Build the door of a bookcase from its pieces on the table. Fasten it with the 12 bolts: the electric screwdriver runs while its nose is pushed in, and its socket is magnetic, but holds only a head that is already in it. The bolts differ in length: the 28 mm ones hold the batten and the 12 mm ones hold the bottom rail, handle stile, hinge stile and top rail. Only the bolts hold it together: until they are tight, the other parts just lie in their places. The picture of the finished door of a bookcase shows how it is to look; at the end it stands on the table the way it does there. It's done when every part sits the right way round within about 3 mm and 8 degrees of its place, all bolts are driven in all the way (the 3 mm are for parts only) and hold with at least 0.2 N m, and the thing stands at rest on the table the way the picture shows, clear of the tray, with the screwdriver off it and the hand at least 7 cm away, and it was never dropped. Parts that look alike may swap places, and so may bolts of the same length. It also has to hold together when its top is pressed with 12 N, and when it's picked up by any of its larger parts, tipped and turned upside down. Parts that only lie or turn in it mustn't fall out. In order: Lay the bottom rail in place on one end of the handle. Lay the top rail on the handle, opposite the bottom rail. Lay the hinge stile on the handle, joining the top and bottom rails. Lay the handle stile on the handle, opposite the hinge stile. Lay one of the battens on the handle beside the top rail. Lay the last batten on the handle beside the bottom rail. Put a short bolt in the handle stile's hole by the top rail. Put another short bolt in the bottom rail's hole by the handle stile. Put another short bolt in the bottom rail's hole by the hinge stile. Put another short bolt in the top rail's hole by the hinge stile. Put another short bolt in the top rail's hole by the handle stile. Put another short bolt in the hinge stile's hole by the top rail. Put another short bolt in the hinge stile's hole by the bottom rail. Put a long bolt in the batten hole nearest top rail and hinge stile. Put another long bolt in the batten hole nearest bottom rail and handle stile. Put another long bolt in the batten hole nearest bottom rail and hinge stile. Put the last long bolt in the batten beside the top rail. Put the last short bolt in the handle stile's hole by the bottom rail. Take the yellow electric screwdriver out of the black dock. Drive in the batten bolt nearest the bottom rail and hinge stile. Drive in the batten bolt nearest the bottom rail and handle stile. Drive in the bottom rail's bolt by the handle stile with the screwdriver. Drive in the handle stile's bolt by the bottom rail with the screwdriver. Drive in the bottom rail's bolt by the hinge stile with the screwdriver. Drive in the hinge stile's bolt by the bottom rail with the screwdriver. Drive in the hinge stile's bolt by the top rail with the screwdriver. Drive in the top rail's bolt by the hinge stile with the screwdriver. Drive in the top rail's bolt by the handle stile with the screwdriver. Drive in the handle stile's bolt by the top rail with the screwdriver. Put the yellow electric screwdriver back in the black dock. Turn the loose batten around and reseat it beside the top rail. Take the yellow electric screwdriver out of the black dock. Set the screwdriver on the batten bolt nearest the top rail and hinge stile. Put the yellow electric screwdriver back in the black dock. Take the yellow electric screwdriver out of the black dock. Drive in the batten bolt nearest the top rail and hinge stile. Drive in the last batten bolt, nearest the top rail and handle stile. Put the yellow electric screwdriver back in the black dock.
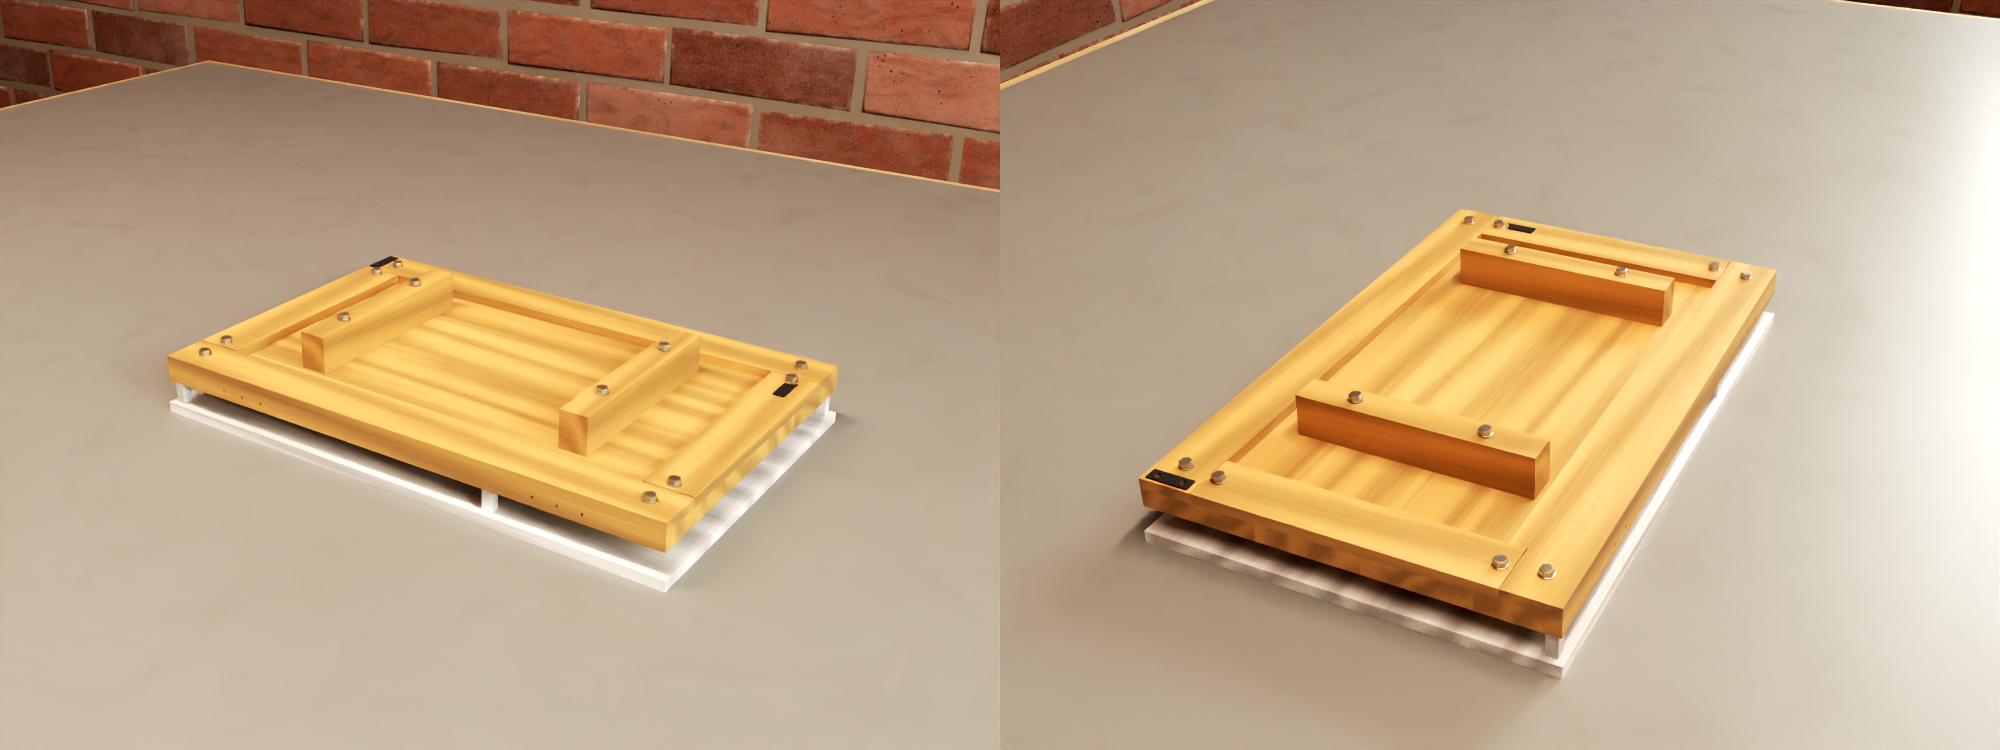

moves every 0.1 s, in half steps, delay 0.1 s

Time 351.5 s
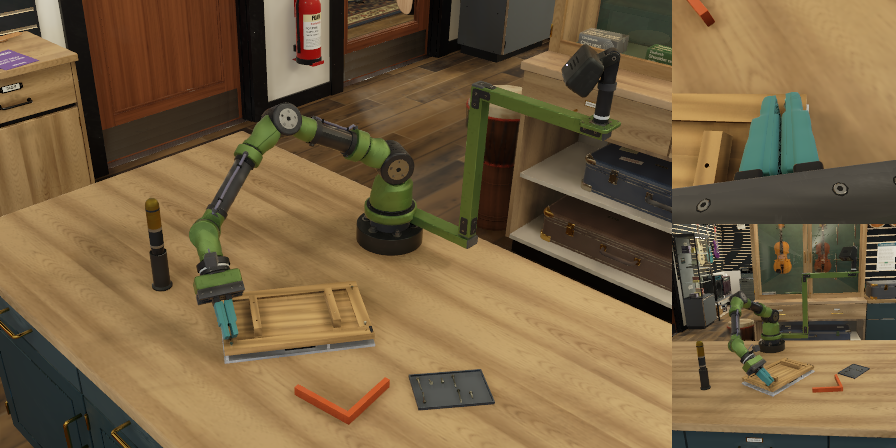C530 R449752568528564429407500463006e471675663

hold
hold
hold
hold
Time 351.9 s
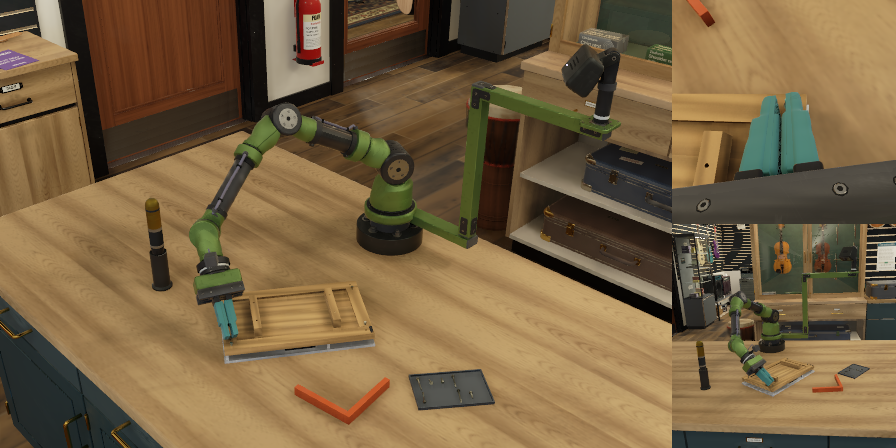C530 R449752568528564429407500463006e471675664

R501500496493500497500
R501500498483500493500
R500502500476498490500
R497502501474498490500
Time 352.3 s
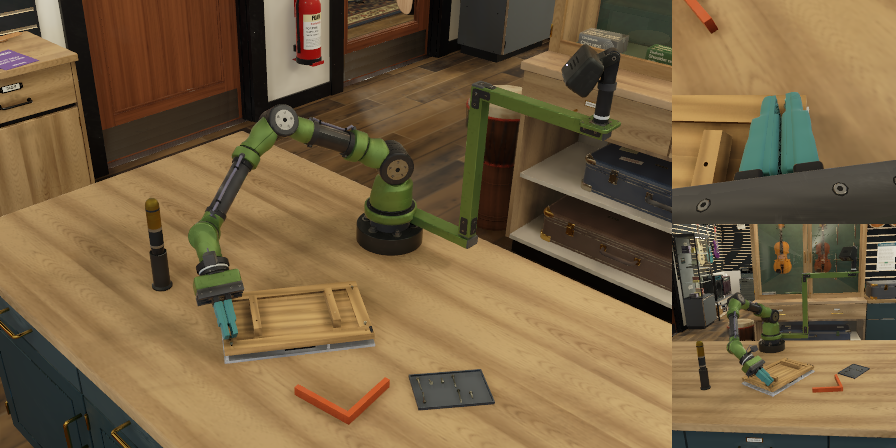C530 R449752568530558424407500463006e469677666

R499502502476500490500
R499502504478502491500
R499504502483500493500
hold
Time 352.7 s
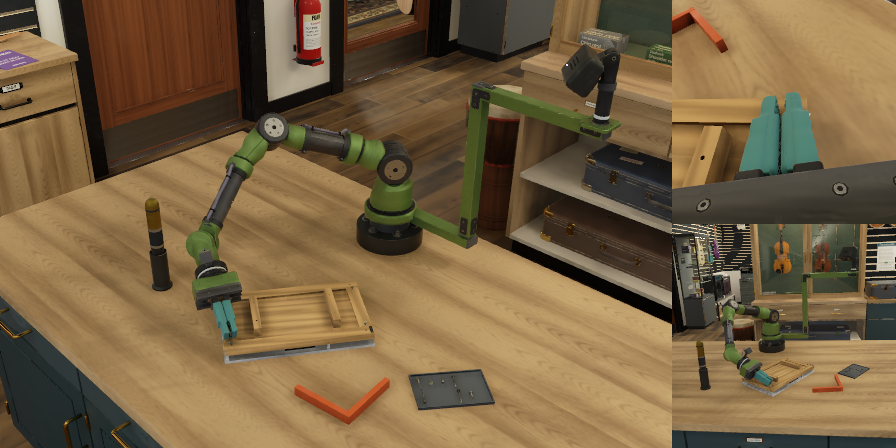C530 R449752569534541415407501463006e463686674

hold
hold
hold
hold
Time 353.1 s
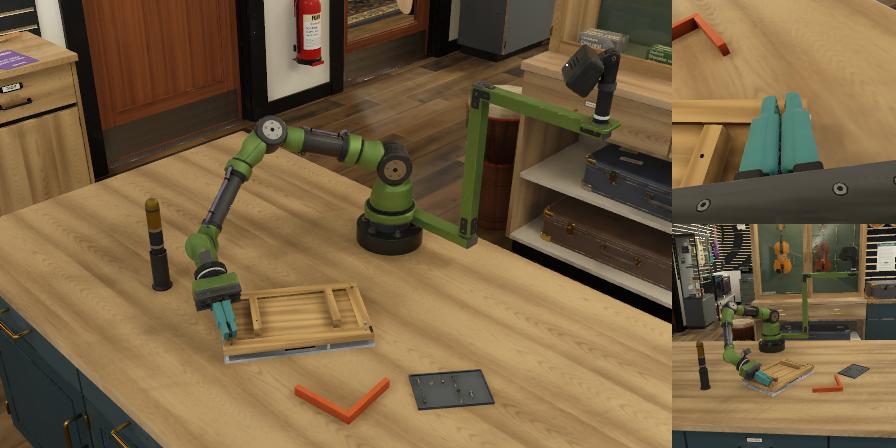C530 R449752569535539415407501463006e463688675

hold
hold
hold
hold
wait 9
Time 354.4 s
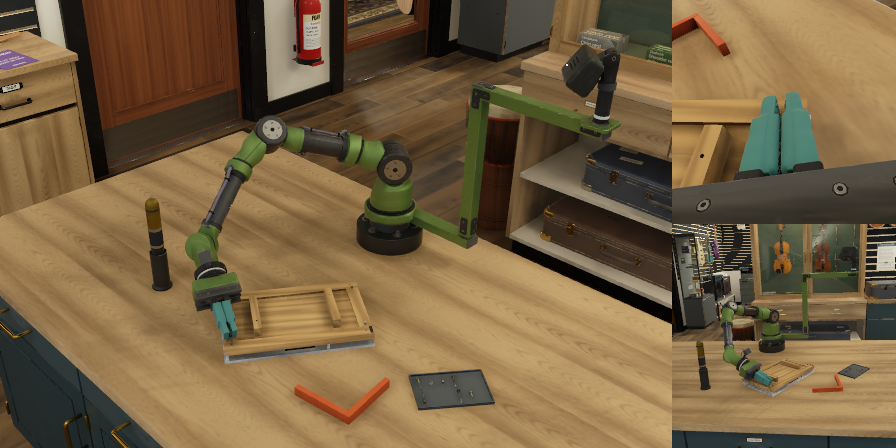C530 R449752569535539415407501463006e463688675

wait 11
R500504500500500500515
R500504500500500500506
hold
hold
hold
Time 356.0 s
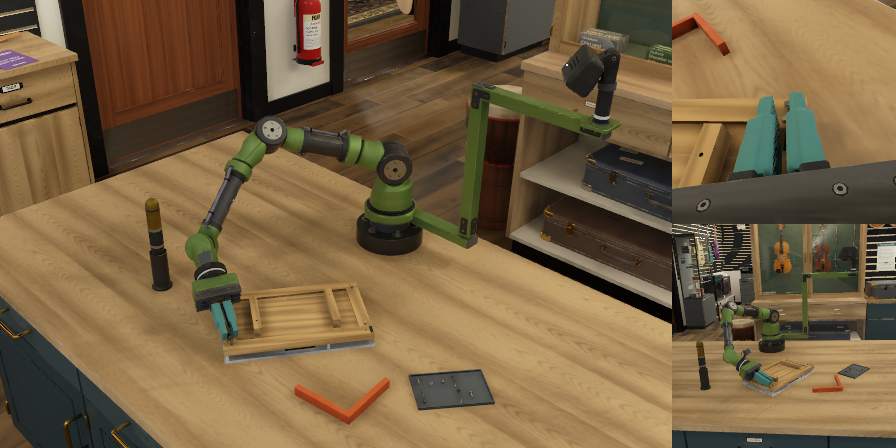C530 R449753569535539415407501463012e462688675

hold
R500498500
R500494500
R499490502
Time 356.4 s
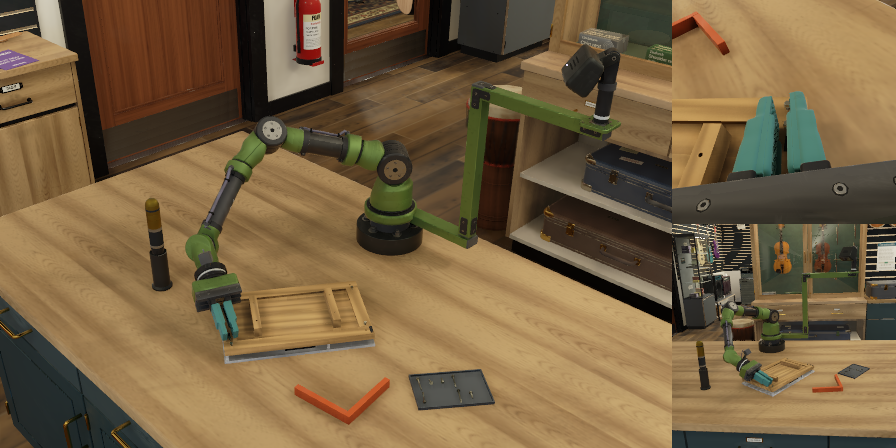C530 R449752569535539415407501463012e462688675

R498486506
R498482506
R499486504
R502490501502500501500
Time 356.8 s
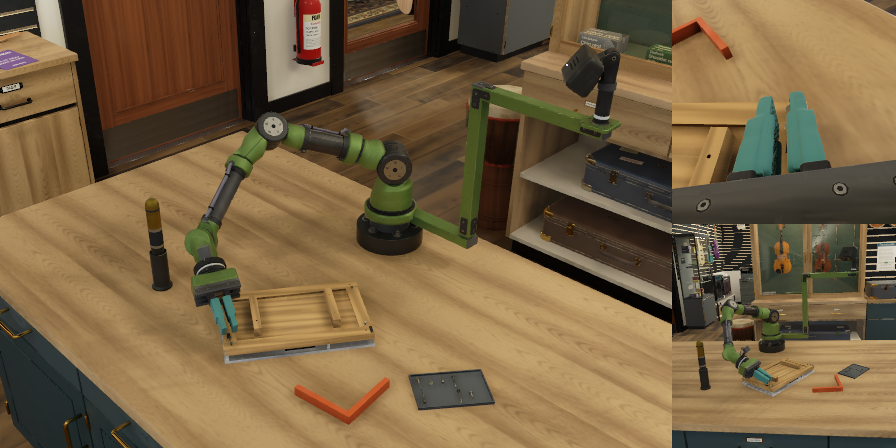C530 R448749570535539415407500463012e463686675

R514492497506502502500
R532492491509502504500
R553494487515502506500
R569498483522502509500e532442478
